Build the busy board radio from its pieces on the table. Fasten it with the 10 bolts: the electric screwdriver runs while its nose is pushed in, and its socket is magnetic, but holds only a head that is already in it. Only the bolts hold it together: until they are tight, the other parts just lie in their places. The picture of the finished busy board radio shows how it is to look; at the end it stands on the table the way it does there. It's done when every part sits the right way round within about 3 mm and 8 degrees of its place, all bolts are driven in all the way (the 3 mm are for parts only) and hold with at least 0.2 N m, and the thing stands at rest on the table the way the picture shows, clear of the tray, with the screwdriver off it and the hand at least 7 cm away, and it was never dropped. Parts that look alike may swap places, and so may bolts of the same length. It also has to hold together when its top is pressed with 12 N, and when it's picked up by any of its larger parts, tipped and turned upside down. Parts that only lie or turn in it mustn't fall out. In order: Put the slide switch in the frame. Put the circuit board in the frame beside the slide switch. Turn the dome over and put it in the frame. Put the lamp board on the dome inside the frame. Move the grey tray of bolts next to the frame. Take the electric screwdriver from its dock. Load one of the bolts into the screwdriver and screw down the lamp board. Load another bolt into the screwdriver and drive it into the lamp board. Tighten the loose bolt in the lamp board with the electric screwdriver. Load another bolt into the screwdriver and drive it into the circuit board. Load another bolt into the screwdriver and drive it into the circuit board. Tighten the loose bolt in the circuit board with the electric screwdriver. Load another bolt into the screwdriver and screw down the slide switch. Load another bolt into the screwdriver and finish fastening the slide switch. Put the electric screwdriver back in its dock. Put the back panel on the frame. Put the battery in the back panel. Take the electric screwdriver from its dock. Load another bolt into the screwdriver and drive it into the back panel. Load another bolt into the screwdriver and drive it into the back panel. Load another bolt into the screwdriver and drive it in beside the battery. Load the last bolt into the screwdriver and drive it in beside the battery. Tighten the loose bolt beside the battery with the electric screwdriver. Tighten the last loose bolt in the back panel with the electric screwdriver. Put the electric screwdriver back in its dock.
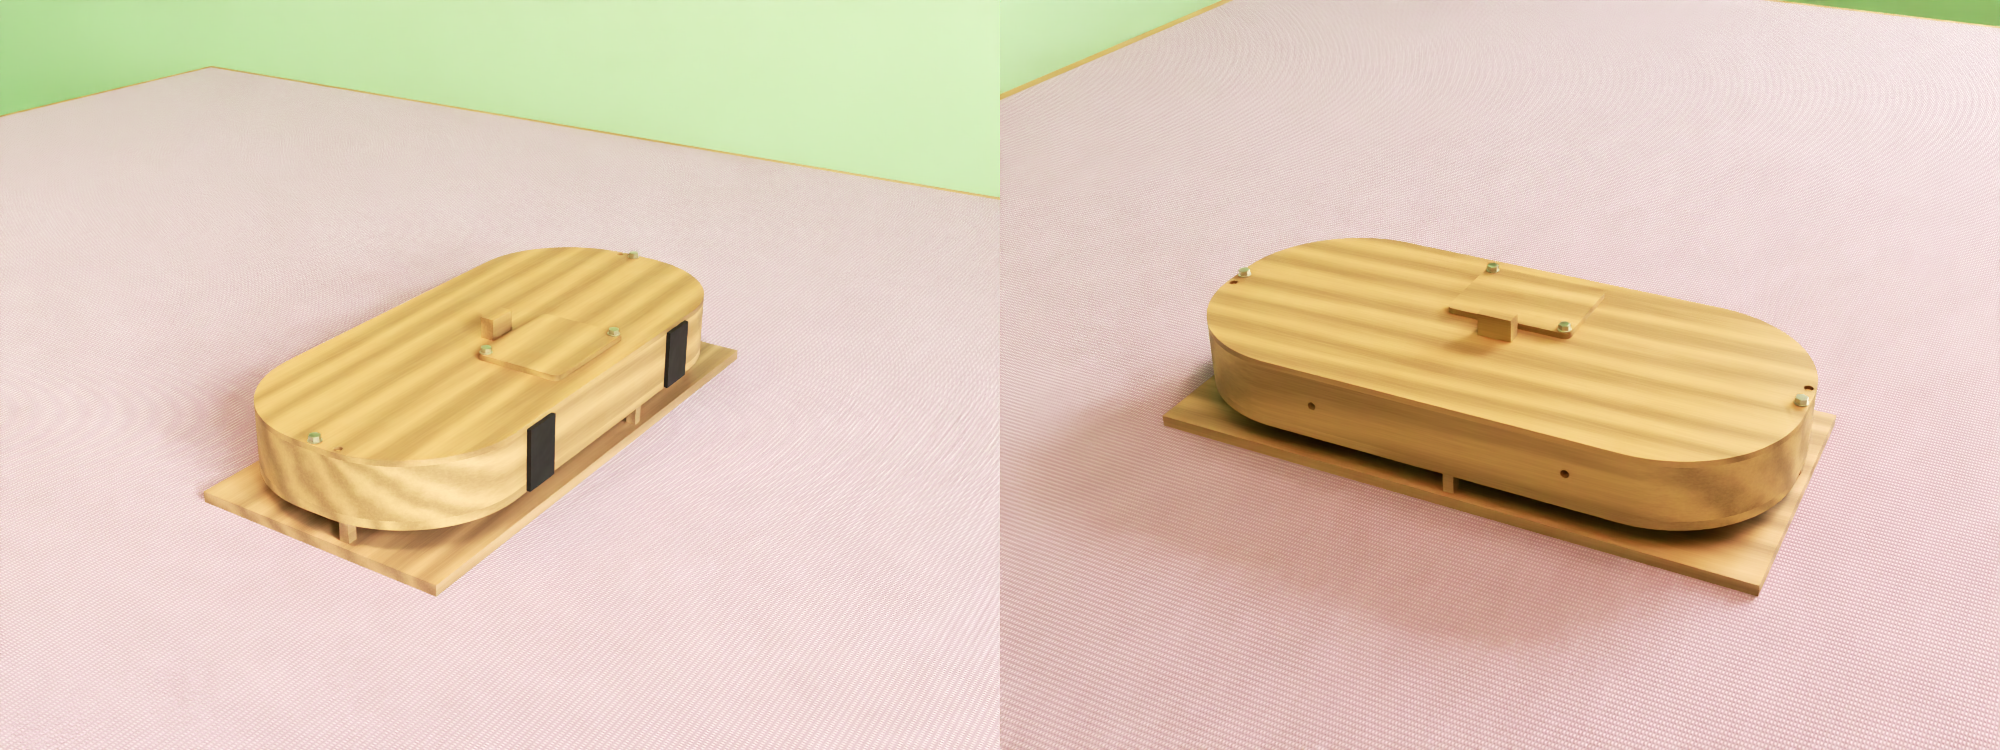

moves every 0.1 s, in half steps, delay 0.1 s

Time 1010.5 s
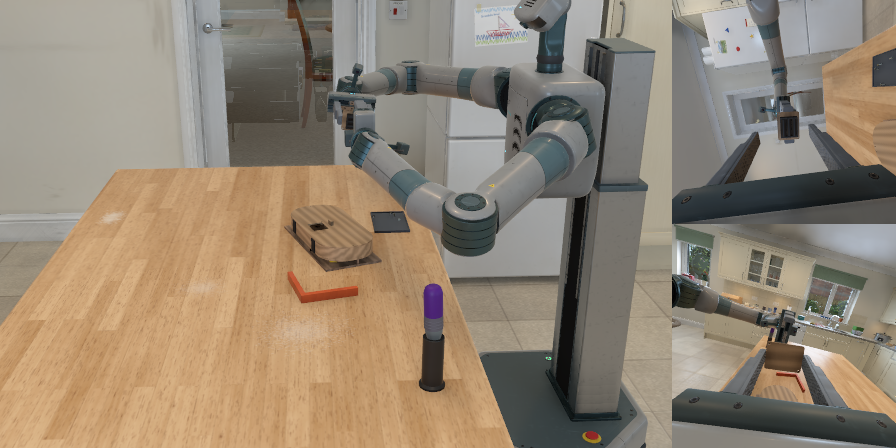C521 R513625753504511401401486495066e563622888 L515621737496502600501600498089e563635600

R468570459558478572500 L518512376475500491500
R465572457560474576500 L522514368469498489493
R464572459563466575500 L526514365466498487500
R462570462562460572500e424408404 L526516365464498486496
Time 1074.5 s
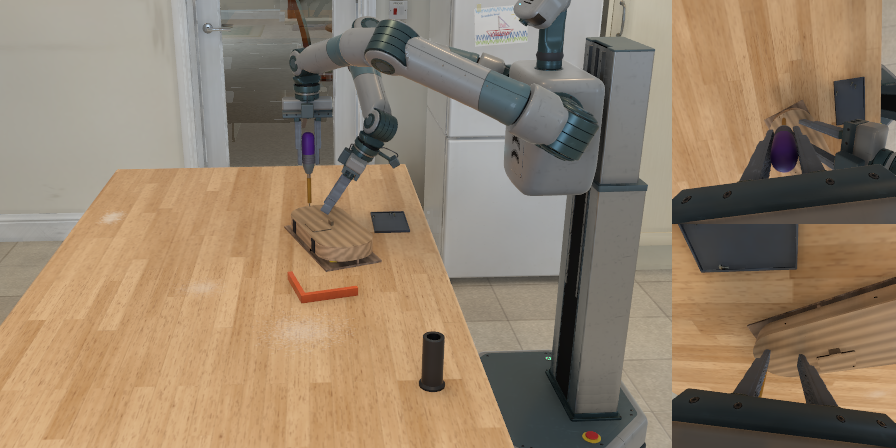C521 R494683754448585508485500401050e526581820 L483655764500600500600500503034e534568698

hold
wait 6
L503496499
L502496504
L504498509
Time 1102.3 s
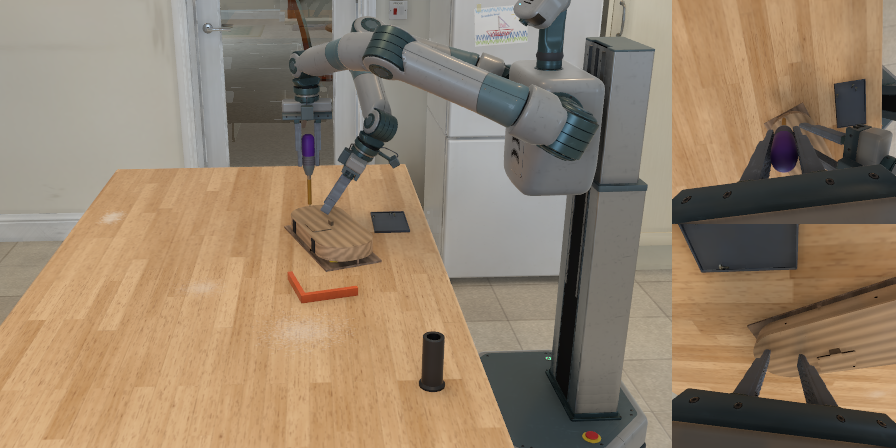C521 R494683754448585508485500401050e526581820 L483657766501600500600499502034e533571699

L510498499
L508498502
L505498503
L500496504
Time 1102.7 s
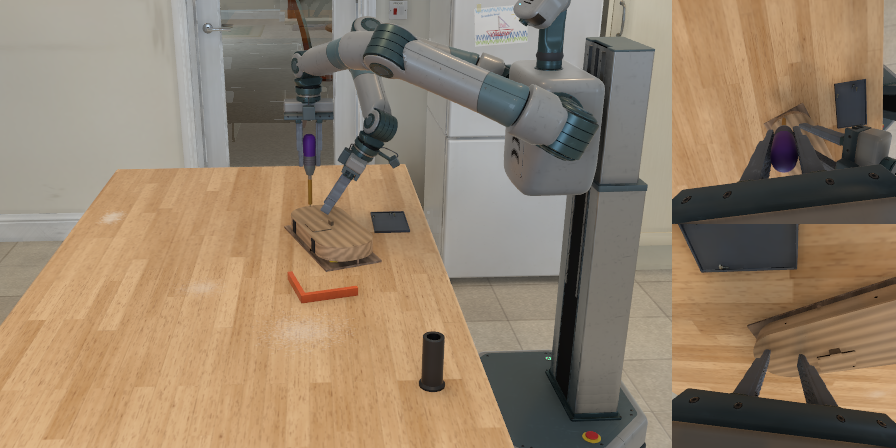C521 R494683754448585508485500401050e526581820 L483657767499600500600501502034e533570699

L496496502
L496496500
L496496495
L499496490
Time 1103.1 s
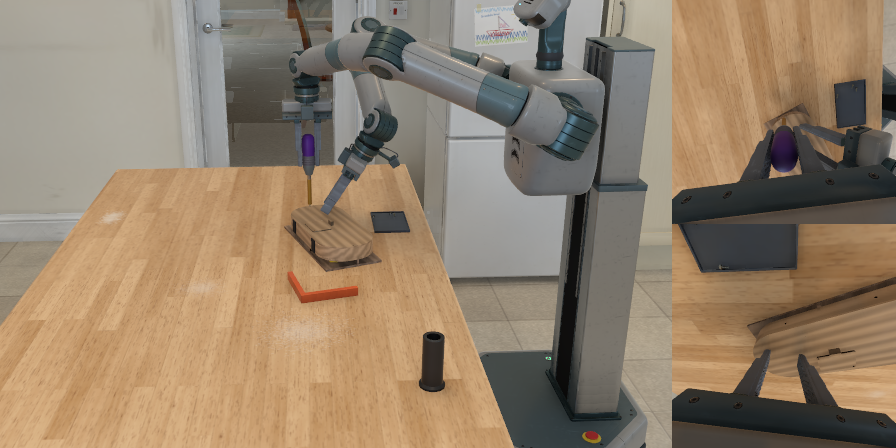C521 R494683754448585508485500401050e526581820 L483657767501600499600499502034e533572701

hold
L506494494
L506494497
L505494499499500502500
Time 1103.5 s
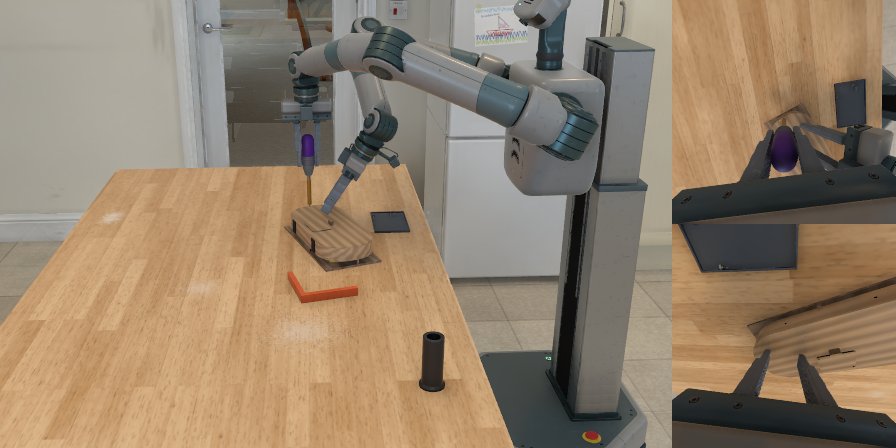C521 R494683754448585508485500401050e526581820 L483657767501600500600499502034e532572700

L505494499
hold
hold
hold
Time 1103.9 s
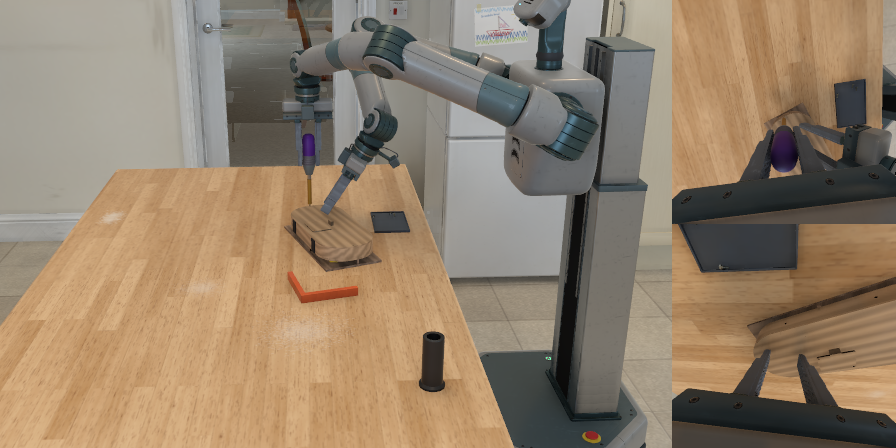C521 R494683754448585508485500401050e526581820 L483657767500600500600500502034e533571699

hold
hold
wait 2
L504498498
L504500498
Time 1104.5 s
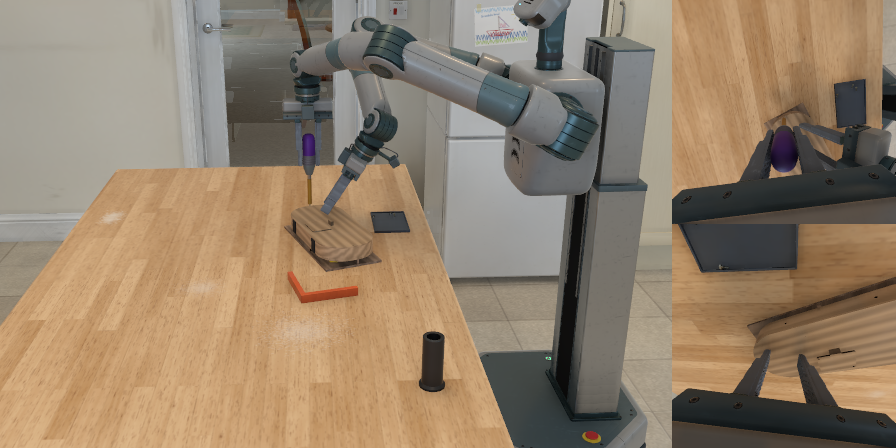C521 R494683754448585508485500401050e526581820 L483657767500600500600500502034e533571699

L504504498
L504506498
L504506498
L504506498
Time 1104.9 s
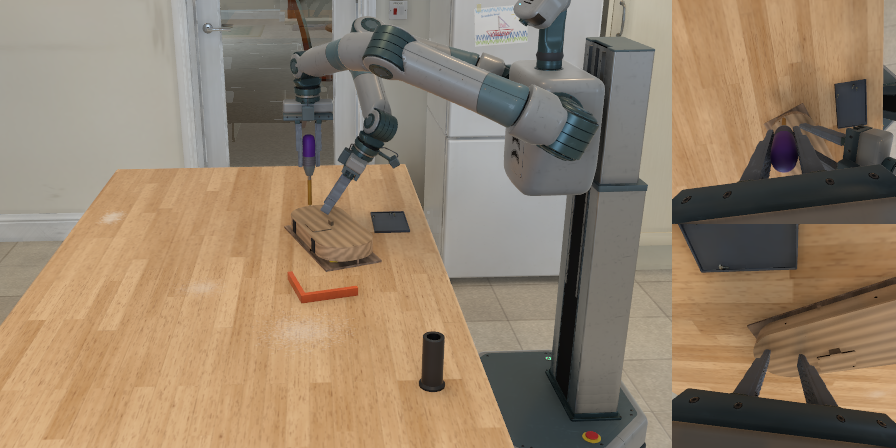C521 R494683754448585508485500401050e526581820 L483658767500600500600500502034e533571699

L504496498
hold
hold
hold
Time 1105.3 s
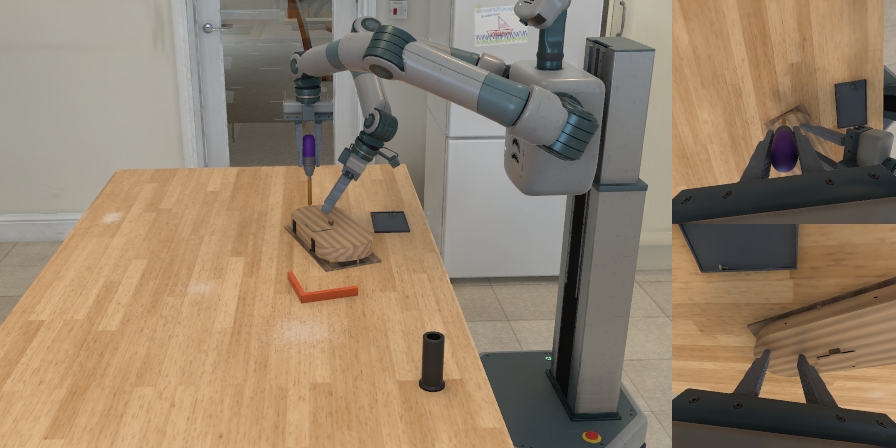C521 R494683754448585508485500401050e526581820 L483658767500600500600500502034e533571699

hold
hold
hold
hold
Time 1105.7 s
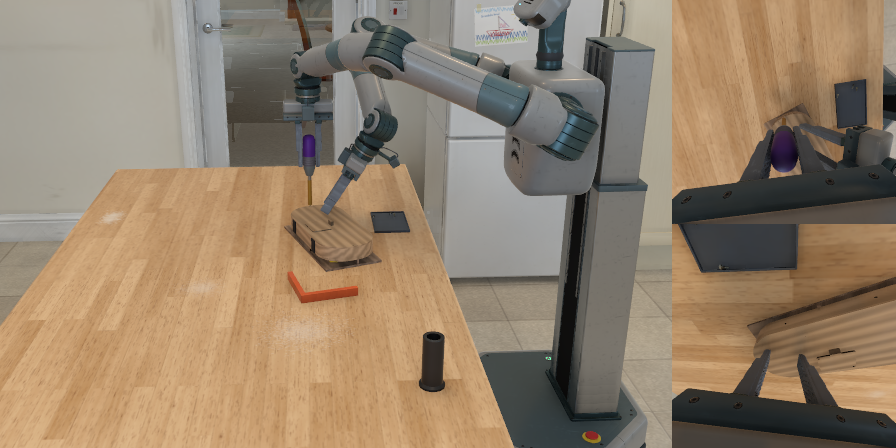C521 R494683754448585508485500401050e526581820 L483658767500600500600500502034e533571699

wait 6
L502496497
L502492497
L502490497498498499500
L502486497
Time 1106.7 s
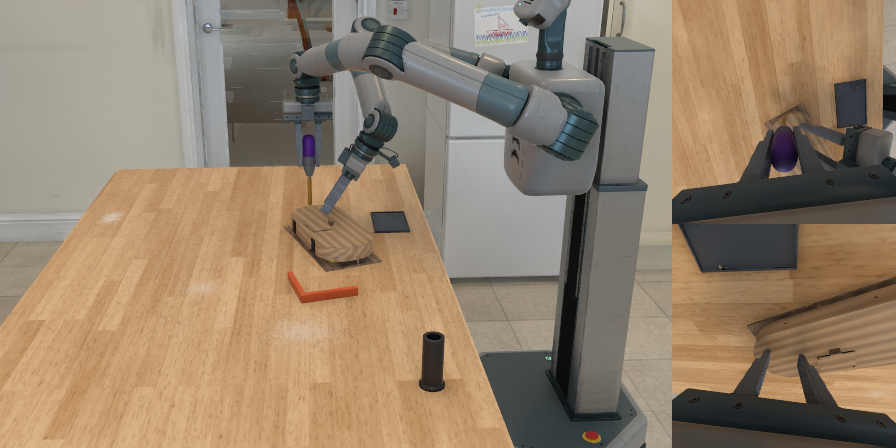C521 R494683754448585508485500401050e526581820 L483657767500600500600500502034e533571699

L503484495
L504484493
L503486490
L504490489
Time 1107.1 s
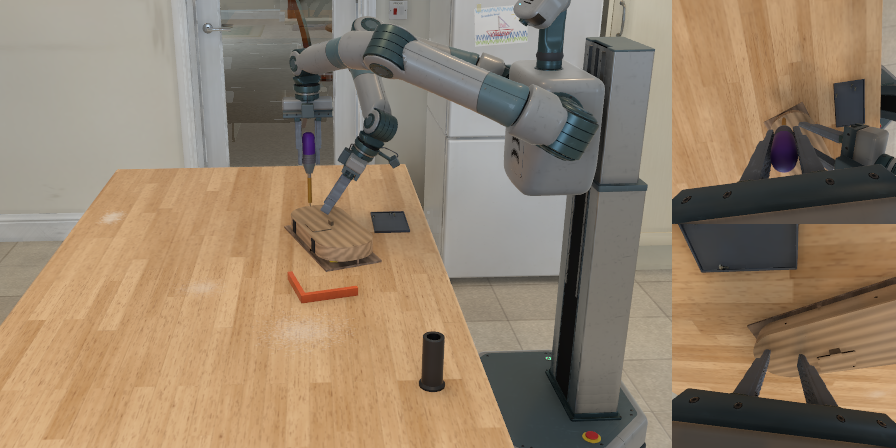C521 R494683754448585508485500401050e526581820 L483656766501600499600499503034e533571699

L504492489
L503494490
L502496492
hold
